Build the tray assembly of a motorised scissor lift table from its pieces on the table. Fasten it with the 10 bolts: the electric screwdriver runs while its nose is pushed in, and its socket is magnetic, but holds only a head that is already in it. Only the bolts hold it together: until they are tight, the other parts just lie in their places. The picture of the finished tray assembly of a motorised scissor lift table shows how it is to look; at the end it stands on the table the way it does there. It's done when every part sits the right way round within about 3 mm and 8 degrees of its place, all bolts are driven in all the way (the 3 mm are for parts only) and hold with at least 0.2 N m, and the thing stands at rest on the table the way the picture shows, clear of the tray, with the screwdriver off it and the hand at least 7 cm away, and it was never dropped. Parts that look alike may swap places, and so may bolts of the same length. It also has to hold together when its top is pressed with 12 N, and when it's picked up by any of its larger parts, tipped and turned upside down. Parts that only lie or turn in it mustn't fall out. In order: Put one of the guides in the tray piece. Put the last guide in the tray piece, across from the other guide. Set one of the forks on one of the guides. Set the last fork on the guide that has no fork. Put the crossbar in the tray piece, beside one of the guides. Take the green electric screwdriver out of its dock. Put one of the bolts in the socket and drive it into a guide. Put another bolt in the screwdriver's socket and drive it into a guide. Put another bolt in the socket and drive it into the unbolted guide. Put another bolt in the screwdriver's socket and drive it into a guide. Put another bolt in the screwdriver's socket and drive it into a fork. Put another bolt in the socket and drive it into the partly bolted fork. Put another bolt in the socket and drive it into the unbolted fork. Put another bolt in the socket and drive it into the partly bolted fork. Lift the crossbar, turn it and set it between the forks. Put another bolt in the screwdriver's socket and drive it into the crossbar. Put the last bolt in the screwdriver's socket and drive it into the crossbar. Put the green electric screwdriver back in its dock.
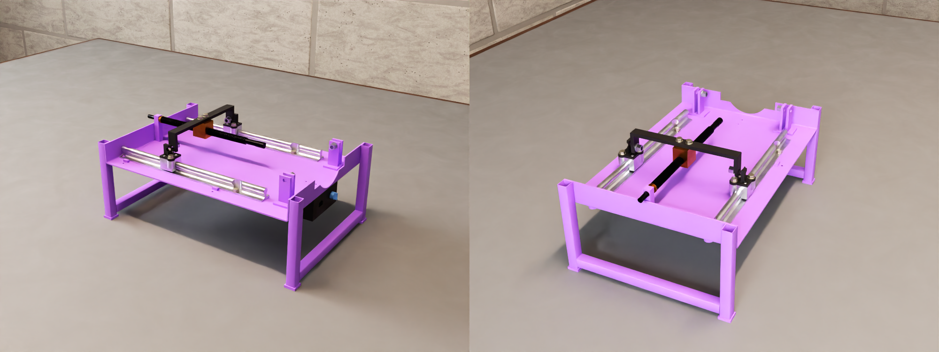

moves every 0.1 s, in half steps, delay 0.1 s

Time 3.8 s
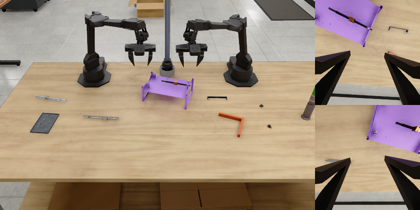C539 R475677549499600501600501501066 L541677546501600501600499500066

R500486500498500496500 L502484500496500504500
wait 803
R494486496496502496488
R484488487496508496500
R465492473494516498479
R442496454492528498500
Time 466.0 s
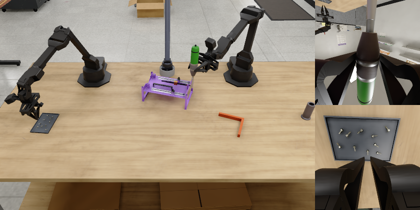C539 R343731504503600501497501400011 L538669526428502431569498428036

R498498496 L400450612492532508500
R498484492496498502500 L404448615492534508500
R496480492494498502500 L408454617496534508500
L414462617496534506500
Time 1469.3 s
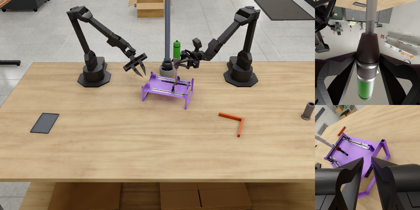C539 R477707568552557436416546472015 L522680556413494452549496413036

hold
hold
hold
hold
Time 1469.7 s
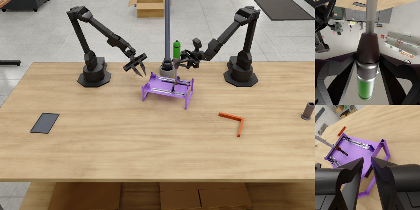C539 R477707568552557436416546472015 L522680556413494452549496413036

hold
hold
hold
hold
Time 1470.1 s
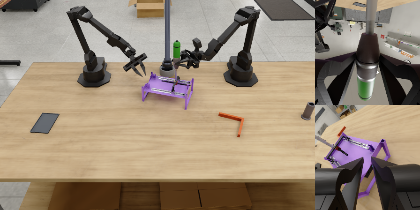C539 R477707568552557436416546472015 L522680556413494452549496413036

hold
hold
hold
hold
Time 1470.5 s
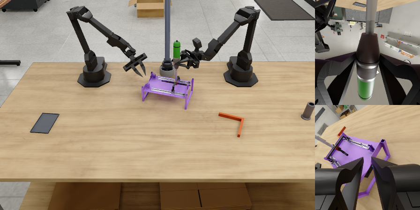C539 R477707568552557436416546472015 L522680556413494452549496413036

hold
hold
hold
hold
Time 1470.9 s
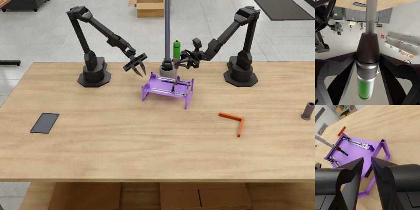C539 R477707568552557436416546472015 L522680556413494452549496413036

hold
hold
hold
hold
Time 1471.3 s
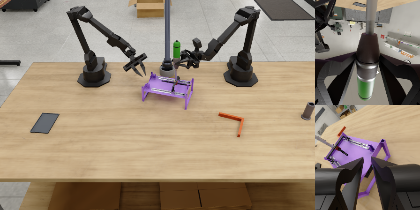C539 R477707568552557436416546472015 L522680556413494452549496413036

hold
hold
hold
hold
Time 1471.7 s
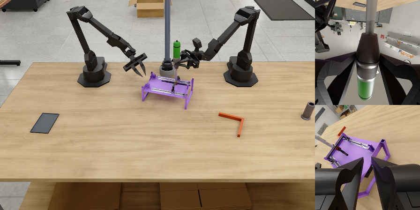C539 R477707568552557436416546472015 L522680556413494452549496413036

hold
hold
hold
hold
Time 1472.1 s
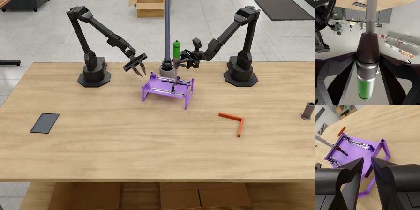C539 R477707568552557436416546472015 L522680556413494452549496413036

hold
hold
hold
hold
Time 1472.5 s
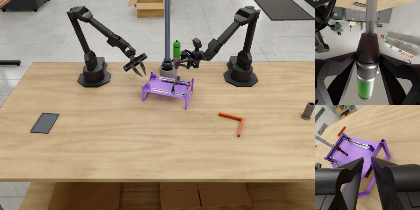C539 R477707568552557436416546472015 L522680556413494452549496413036

hold
hold
hold
hold
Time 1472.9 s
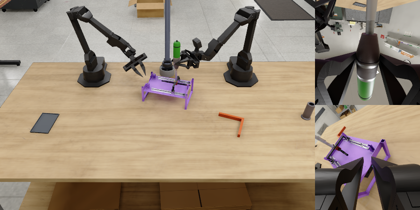C539 R477707568552557436416546472015 L522680556413494452549496413036

hold
hold
hold
hold
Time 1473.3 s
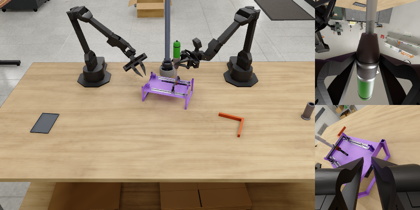C539 R477707568552557436416546472015 L522680556413494452549496413036

hold
hold
hold
hold
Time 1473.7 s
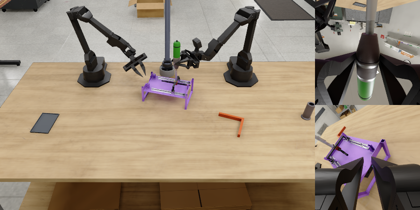C539 R477707568552557436416546472015 L522680556413494452549496413036

hold
hold
hold
hold
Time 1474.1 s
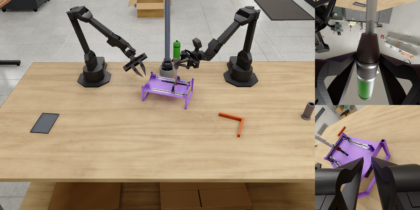C539 R477707568552557436416546472015 L522680556413494452549496413036

hold
hold
hold
hold
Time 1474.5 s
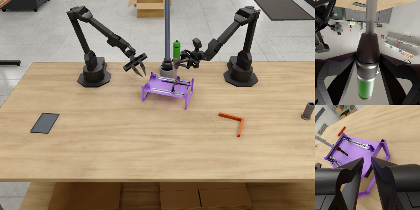C539 R477707568552557436416546472015 L522680556413494452549496413036

hold
hold
hold
hold
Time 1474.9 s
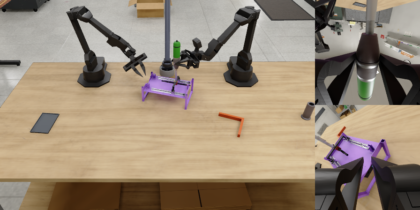C539 R477707568552557436416546472015 L522680556413494452549496413036

hold
hold
hold
hold
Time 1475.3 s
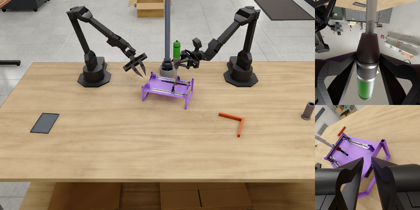C539 R477707568552557436416546472015 L522680556413494452549496413036

hold
hold
hold
hold
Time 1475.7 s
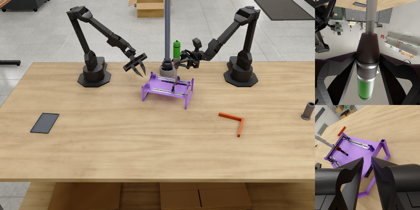C539 R477707568552557436416546472015 L522680556413494452549496413036

hold
hold
hold
hold
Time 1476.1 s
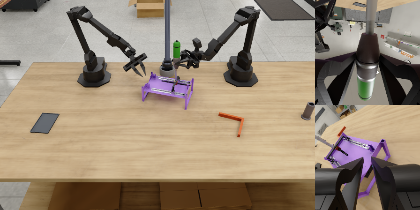C539 R477707568552557436416546472015 L522680556413494452549496413036

hold
R504488496498502496500 L500482500
R499484484500510494500 L500492500498500502500
R495480468502520492500 L500502500
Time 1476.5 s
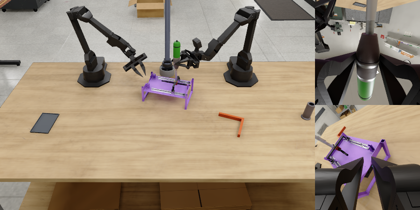C539 R477707568552557436416546472015 L522680556413494452549496413036

R484470447504534490500 L500506500500500500500
R471464427508548486500 L500510500
R455456411511562482500 L500508500500500498500
R439454400513574480500 L500508500
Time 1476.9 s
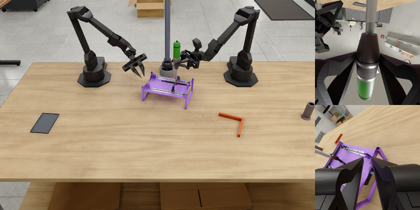C539 R474705561542557429414550490015 L522680556413494452549496413036

R425452401517582477500 L500510500
R413456407521588477500 L500510500
R407460421525588477500 L500510500
R404464435527588475500 L500510500502500496500
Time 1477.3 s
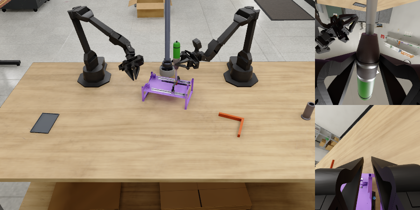C539 R461699545514562423425557532015 L522681556413494452549496413036

R406468453529586475500 L500512500
R409470467533584475500 L500514500
R415470483537582473500
R422470495539580471500 L502514500
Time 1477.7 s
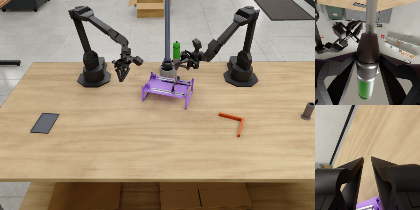C539 R445695538487574434457555571015 L522681556413494452549496413036

R434468506543578467500 L502516500
R446464514545574464500
R461456521547570460500
R471450525549564458500
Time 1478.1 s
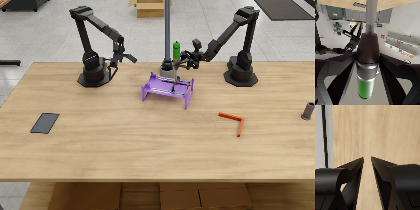C539 R434692539478590463501538592015 L522681556413494452549496413036

R485446527545554456500 L500516500
R493444524539544459500
R501450518529530465500 L502516500
R504456514521520473500
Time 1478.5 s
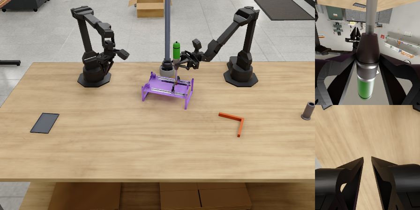C539 R430685544492599492535511593015 L522681556413494452549496413036

R506468506511512484500
R504478502
R504484500500502494500
R502486500 L502516500
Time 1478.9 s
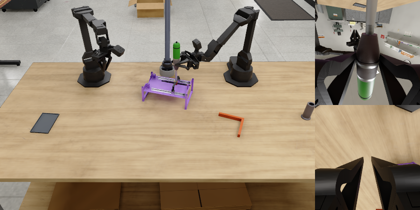C539 R430682545499600500541501591015 L522681556413494452549496413036

hold
R500486500496500498500
hold
L500516500
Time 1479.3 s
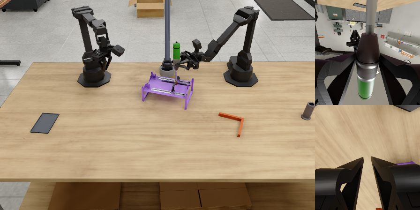C539 R431682545500600500541500591015 L522682556413494452549496413036

hold
hold
L502516500
hold
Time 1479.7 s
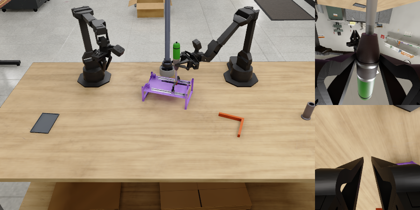C539 R431682545500600500541500591015 L522682556413494452549496413036

hold
hold
L502516500
hold
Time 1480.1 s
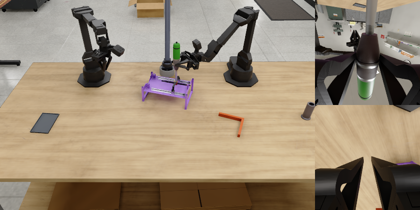C539 R431682545500600500541500591015 L522682556413494452549496413036

hold
hold
hold
hold
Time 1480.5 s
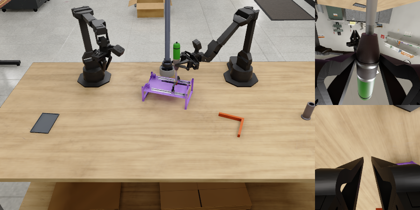C539 R431682545500600500541500591015 L522682556413494452549496413036

hold
hold
hold
hold
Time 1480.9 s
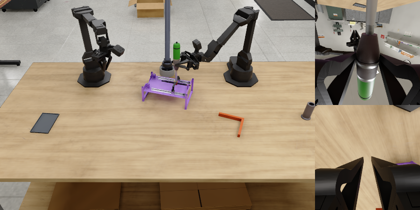C539 R431682545500600500541500591015 L522682556413494452549496413036

hold
hold
hold
hold
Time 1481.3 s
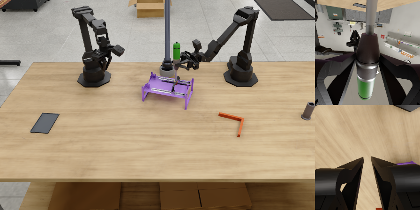C539 R431682545500600500541500591015 L522682556413494452549496413036

hold
hold
hold
hold
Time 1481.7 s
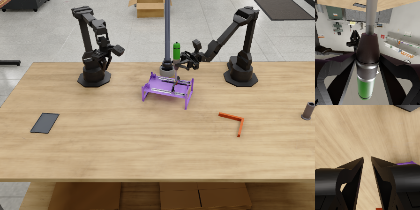C539 R431682545500600500541500591015 L522682556413494452549496413036

hold
hold
hold
hold
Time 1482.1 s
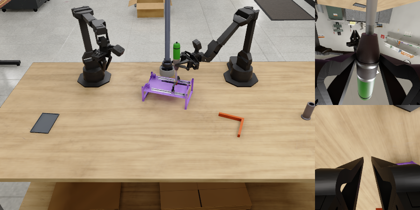C539 R431682545500600500541500591015 L522682556413494452549496413036

hold
hold
hold
hold
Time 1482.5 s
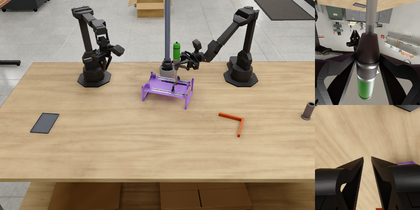C539 R431682545500600500541500591015 L522682556413494452549496413036

hold
hold
hold
hold
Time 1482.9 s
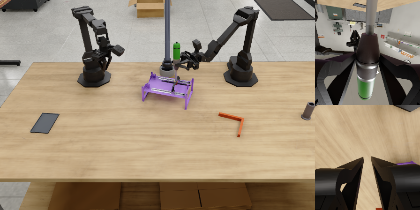C539 R431682545500600500541500591015 L522682556413494452549496413036

L500516500
hold
hold
hold
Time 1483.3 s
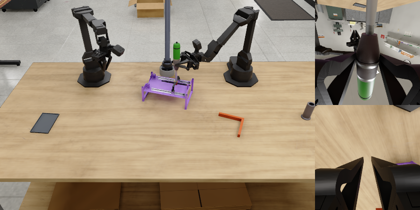C539 R431682545500600500541500591015 L522682556413494452549496413036

hold
hold
hold
hold
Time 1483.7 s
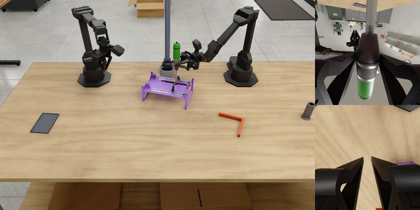C539 R431682545500600500541500591015 L522682556413494452549496413036

hold
hold
hold
hold
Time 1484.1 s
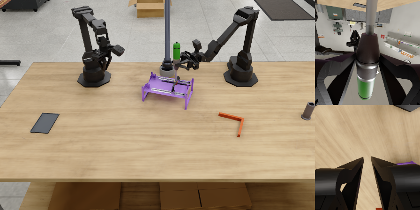C539 R431681545500600500541500591015 L522682556413494452549496413036

hold
hold
hold
hold
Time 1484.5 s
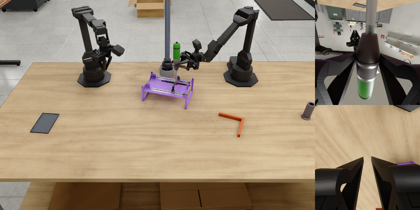C539 R431681545500600500541500591015 L522682556413494452549496413036

hold
hold
hold
hold
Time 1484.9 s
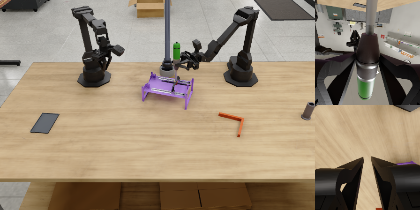C539 R431681545500600500541500591015 L522682556413494452549496413036

hold
hold
hold
hold
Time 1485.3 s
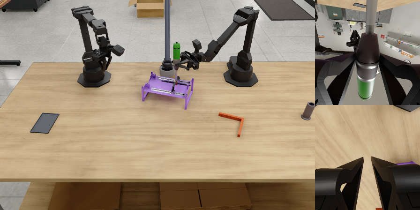C539 R431681545500600500541500591015 L522682556413494452549496413036

hold
hold
hold
hold
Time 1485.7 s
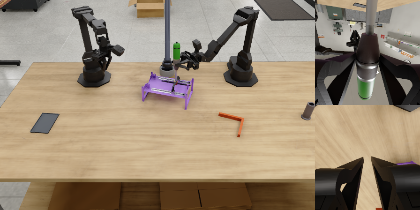C539 R431681545500600500541500591015 L522682556413494452549496413036

hold
hold
hold
hold
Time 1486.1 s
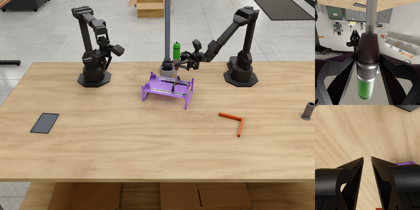C539 R431681545500600500541500591015 L522682556413494452549496413036

hold
hold
hold
hold
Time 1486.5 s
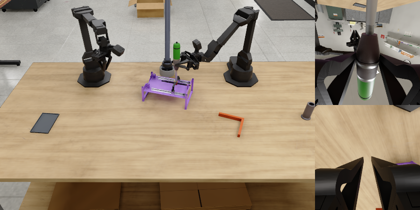C539 R431681545500600500541500591015 L522682556413494452549496413036

hold
hold
hold
hold
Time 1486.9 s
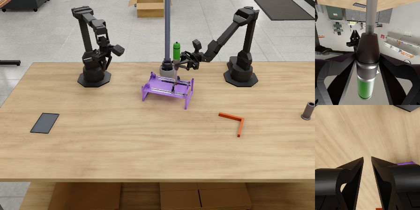C539 R431681545500600500541500591015 L522682556413494452549496413036

hold
hold
hold
hold
